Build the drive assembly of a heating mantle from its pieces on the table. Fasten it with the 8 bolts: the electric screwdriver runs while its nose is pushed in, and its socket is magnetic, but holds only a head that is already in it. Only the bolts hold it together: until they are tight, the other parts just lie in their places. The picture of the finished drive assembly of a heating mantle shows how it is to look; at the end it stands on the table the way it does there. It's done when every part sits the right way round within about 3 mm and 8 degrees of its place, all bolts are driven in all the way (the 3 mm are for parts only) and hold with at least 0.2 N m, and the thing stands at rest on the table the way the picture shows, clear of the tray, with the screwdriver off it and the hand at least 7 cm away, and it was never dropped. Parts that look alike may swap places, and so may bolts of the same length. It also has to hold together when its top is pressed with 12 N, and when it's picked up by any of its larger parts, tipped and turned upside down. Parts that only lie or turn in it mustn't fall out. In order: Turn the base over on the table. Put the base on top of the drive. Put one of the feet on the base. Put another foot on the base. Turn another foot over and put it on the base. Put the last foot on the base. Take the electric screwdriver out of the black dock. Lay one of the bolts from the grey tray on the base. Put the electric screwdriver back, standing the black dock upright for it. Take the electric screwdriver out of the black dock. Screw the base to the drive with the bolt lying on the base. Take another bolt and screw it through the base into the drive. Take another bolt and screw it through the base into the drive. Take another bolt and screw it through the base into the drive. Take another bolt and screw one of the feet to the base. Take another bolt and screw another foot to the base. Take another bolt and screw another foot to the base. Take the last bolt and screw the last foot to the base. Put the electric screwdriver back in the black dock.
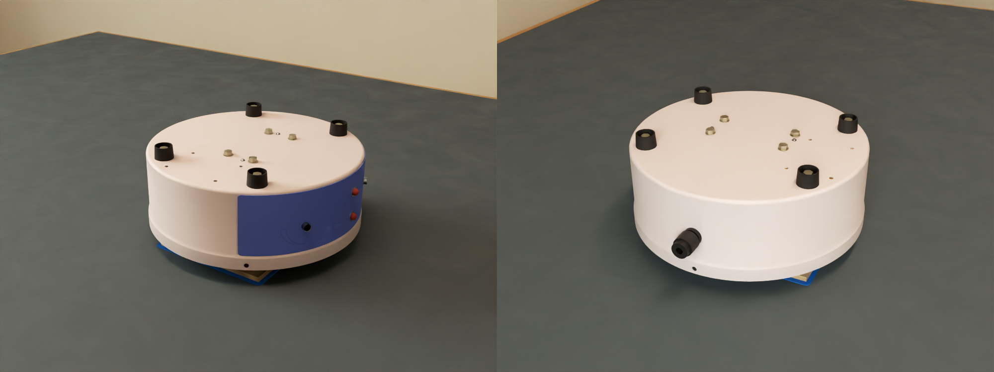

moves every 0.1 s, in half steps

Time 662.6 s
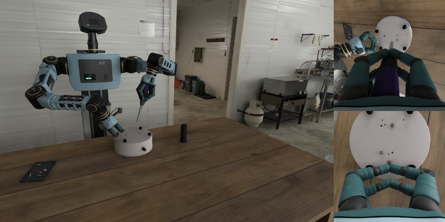C517 R441606492543583535561501421000t519495609i519505609m481505609r481495609e343557492 L471560515468591475581540542000t519507628i519492629m481492629r481509629e509528600

R520482520536500450500t500508493i500488489m500487489r500513489 L487496493470496539500
R517486516531500455500i500487489r500513488 L485502493475498534500
R514488511525500466500i500487488m500486488r500514488 L483508493481498523500
R509494508516500479500t500509492m500486487r500514487 L483510495489498512500
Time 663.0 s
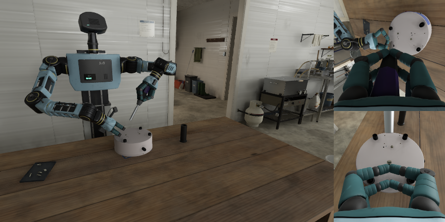C517 R445603495562561549561501421000t519495609i519505609m481505609r481495609e339564496 L469561513451578461570561535000t519507628i519492629m481492629r481509629e508529608

Ri500486487m500485487r500515487
Rr500515486
R498498502500502498500t500510491i500485486m500485486r500516485
hold
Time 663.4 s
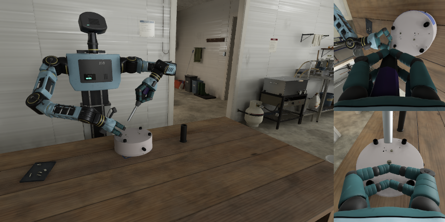C517 R446603495565556551561501421000t519495609i519505609m481505609r481495609e339565497 L467562513450576459569564535000t519507628i519492629m481492629r481509629e508529609

hold
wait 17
L496498501
L491504496
L485510493
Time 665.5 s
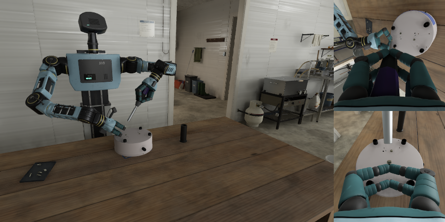C517 R446603495566556551561501420000t519495609i519505609m481505609r481495609e339565497 L467562513450576459569564535000t519507628i519492629m481492629r481509629e508529609

L483514491
L485514491
L489508496
hold
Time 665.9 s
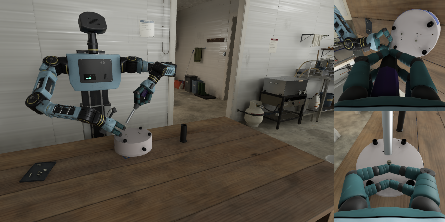C517 R446603495566556551561501420000t519495609i519505609m481505609r481495609e339565497 L465565511450576459569564535000t519507628i519492629m481492629r481509629e508530607

Rt500510492
hold
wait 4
L496498499
L494502497
